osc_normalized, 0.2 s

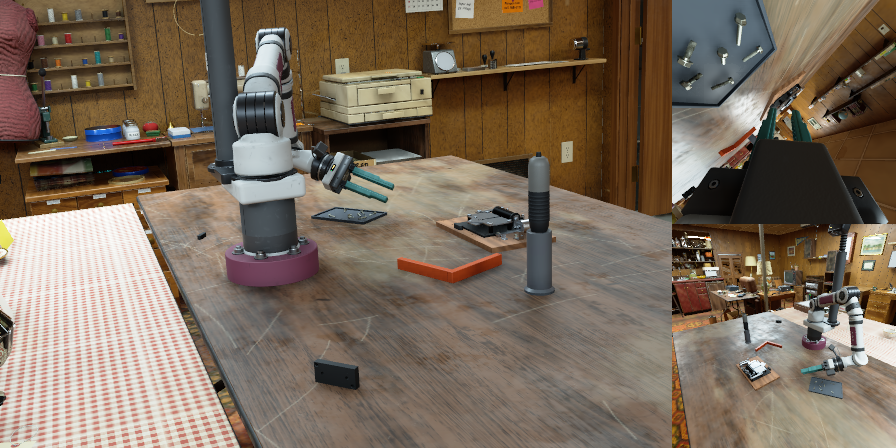R 319 230 67, 69 -64 -34, 62 27 73, 22. Camera -315 -1402 450, 29 92 -25, 95 -32 -7

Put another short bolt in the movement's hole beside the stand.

[-0.043, 0.033, -0.013, -0.113, 0.072, 0.184, 0.46]
